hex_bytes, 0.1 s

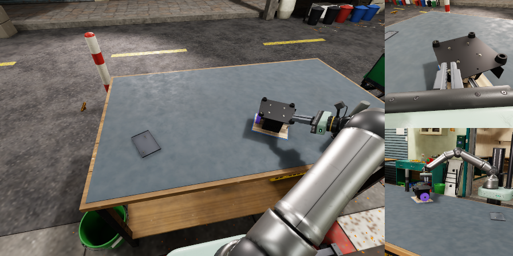R 465 553 604, -73 31 61, 64 0 77, 6. Base. Camera 694, 0 71 70, 100 0 0

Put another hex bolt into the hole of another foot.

7F17FF805800800800FF9800800800
